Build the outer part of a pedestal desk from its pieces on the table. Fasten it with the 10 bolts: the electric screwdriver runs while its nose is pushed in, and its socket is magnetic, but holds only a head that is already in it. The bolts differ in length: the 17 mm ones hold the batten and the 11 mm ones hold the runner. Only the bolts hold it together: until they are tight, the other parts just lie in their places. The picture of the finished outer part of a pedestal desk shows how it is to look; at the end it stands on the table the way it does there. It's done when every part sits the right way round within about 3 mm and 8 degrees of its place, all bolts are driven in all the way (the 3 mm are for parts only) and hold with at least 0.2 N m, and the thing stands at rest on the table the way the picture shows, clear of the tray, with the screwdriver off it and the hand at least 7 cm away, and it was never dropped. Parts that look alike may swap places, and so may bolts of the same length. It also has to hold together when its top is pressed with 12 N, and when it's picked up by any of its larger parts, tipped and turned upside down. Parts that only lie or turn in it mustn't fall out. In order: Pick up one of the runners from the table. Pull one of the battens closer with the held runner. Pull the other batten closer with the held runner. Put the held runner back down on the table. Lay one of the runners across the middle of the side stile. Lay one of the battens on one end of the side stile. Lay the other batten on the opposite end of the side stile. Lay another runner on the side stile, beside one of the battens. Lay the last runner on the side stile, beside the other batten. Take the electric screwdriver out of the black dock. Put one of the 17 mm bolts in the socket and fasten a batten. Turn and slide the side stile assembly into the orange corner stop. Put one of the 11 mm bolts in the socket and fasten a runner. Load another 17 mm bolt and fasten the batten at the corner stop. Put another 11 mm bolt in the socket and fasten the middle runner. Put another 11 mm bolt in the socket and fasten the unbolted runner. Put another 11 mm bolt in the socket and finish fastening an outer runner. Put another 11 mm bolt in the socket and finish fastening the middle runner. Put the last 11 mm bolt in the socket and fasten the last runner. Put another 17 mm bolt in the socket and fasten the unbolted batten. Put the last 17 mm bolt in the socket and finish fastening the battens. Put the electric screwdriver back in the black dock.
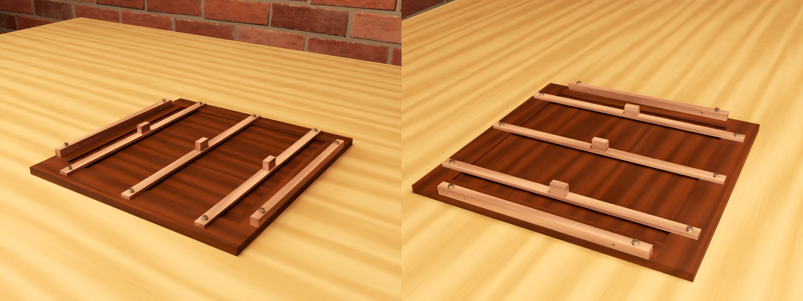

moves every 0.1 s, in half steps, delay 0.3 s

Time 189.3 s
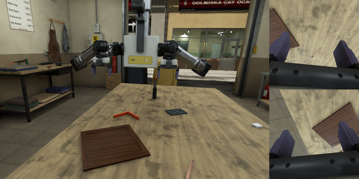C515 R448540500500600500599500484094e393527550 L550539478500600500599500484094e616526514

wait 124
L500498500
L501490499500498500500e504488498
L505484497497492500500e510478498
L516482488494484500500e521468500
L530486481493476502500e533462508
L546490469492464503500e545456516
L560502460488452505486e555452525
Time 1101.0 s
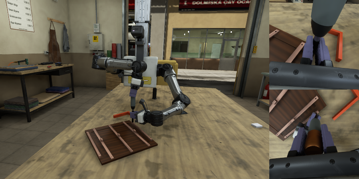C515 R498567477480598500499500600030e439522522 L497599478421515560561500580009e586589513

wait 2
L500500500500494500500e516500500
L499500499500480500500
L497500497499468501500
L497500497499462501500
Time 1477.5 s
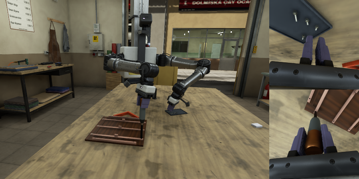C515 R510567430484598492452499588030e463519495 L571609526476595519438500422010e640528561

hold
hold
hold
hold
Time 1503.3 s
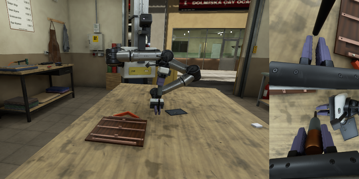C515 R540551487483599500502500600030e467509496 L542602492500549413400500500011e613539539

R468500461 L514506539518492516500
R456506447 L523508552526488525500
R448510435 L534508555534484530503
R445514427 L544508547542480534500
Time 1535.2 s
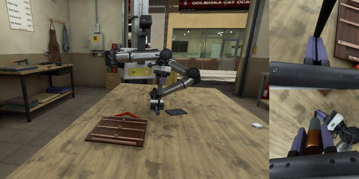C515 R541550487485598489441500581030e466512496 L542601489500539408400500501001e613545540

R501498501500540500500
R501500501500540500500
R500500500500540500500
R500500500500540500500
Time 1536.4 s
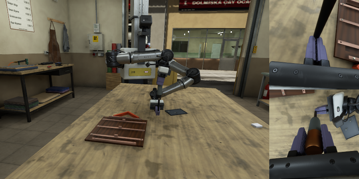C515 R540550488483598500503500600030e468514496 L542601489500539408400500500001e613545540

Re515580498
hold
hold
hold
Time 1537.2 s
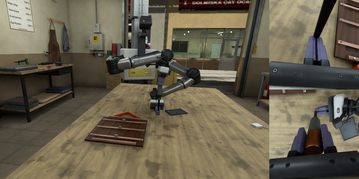C515 R540550488483599500502500600030e469524496 L542601489500539408400500500001e614545540

hold
hold
hold
L500500500500500500514
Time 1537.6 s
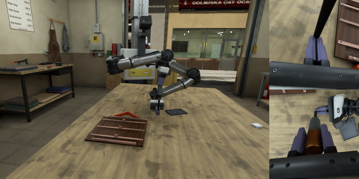C515 R540550488483598500502500600030e470524496 L542601489500539408400500500001e614545540

L500500500500500500510
hold
hold
hold
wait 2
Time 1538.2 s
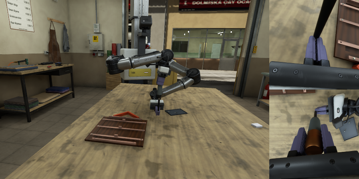C515 R540550488483598500502500600030e470524496 L542601489500539408400500500003e614545540

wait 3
L500502506
L501504517
R499496499 L501504520
R496496499e496488499 L501500508501500501500
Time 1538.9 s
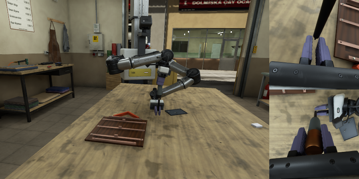C515 R540550488483598500502500600030e470524496 L542601489500539408400500500011e614546540

R488496495e486478498 L502498507504498504500
R477498490e473472497 L507500519510498509500
R461506484e457470497 L515506540519496514500
R446508479e443462498 L524504551527494521500
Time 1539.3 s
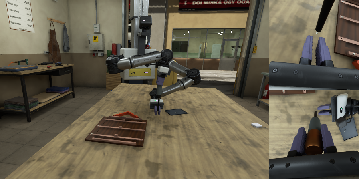C515 R539550488483598500502500600030e468521496 L542601492500540408400499500011e615546541

R439514475e436458500 L533506550536492526500
R437522471e438468501 L542510546543488530500
R445526475 L548510542547486534500
R455528481 L551512542550482534500
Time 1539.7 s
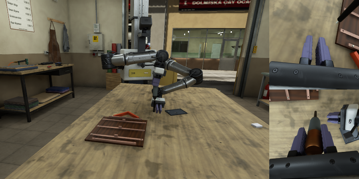C515 R529552484483599500502500600030e457515495 L547603501496556417401486495011e623545546

R468522488 L549508541551480529500
R481514491 L551504539553478528500
R493508493 L551504539553476525500
L555504541554474521500
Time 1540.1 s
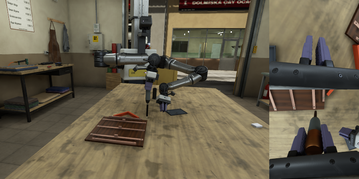C515 R520558480483599500502500600030e448515496 L557605510490580440408469474011e636540557

L555504543556474518500e529460534
L552504544556472515500
L551504542554472511500
L548506542552474508500
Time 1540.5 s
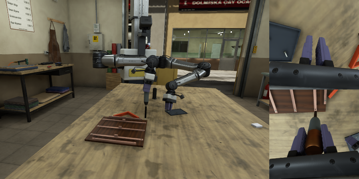C515 R519559479483599500502500600030e447516496 L568606519483594472421470447011e644532565

L542508537546476506500
L533510529540480503500
L522512517528486501500
L512512511518492500500
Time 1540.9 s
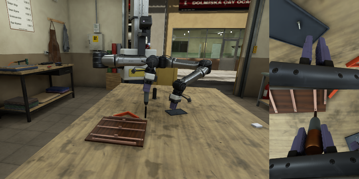C515 R519559479483598500502500600030e447516496 L577607527479598503435488425011e648530571

L505508507
hold
hold
L501500499
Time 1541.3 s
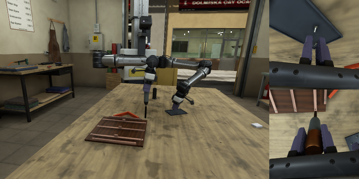C515 R519559479483598500502500600030e447516496 L581609530478596516440499420011e648531571

hold
hold
L500500500
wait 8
R500500500
R500502500
R499506499
R499508499
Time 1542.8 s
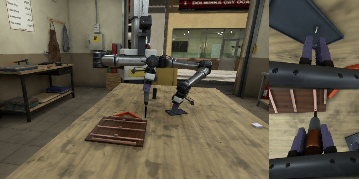C515 R519559479483598500502500600030e447516496 L581609530478596516440499420011e648531571

R497510497
R497508500e500498500
R497508500
R497508500
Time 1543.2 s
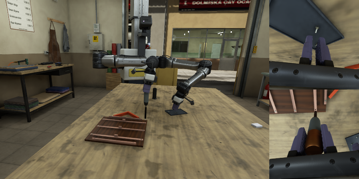C515 R518561479483599500502500600030e447517495 L581609530478596516440499420011e648531571

R499508499
R500508500
R500508500
R500508500
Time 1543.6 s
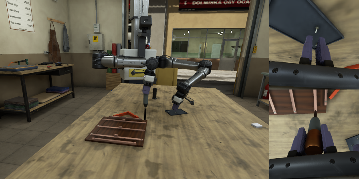C515 R518563479483598500502500600030e446517495 L581609530478596516440499420011e648531571

R499506499
R499506499
R500508500
R500508500
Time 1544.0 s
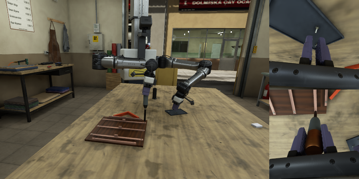C515 R518565479483598500502500600030e446518495 L581609530478596516440499420011e648531571

R500506500
R500506500
R500498500
hold
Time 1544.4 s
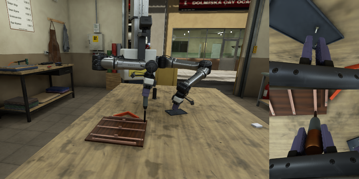C515 R518567479483599500502500600030e446519495 L581609530478596516440499420011e648531571

hold
hold
hold
hold
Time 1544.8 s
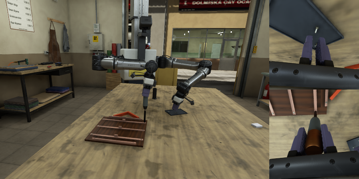C515 R518567479483599500502500600030e446519495 L581609530478596516440499420011e648531571

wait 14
R500500500
R501502499
R504504498
R508504499
R501502501500500500500
R490500502
R494502500
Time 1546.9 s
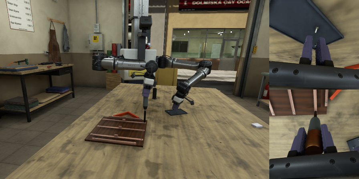C515 R518567479482598501502500600030e447519495 L581609530478596516440499420011e648531571

R505502497
R504500501
R496500504
R496500502
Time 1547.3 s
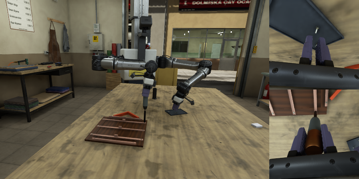C515 R517567479483599501502500600030e446520495 L581609530478596516440499420011e648531571

R502500494
hold
R501500501
hold
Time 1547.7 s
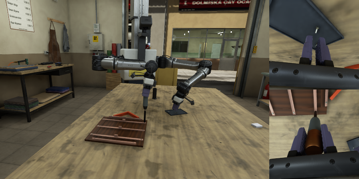C515 R517567479483599500502500600030e446520495 L581609530478596516440499420011e648531571

hold
hold
hold
Re501568499
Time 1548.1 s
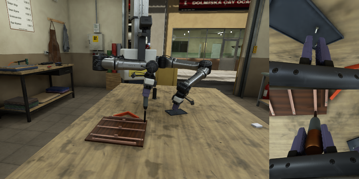C515 R518567479482598500502500600030e446520495 L581609530478596516440499420011e648531571

hold
hold
R500496500
hold
